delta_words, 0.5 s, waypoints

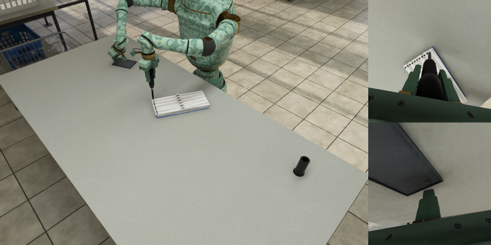R -494 930 1596, -43 82 37, -65 0 -76, 0. L -184 781 1144, -1 100 -1, 52 1 85, 34. Base. Camera 965, -1 70 72, 100 1 0

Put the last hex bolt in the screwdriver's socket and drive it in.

R down 11 tipaway 0 L right 1 up 2 ccw 1 close 9 B500499500
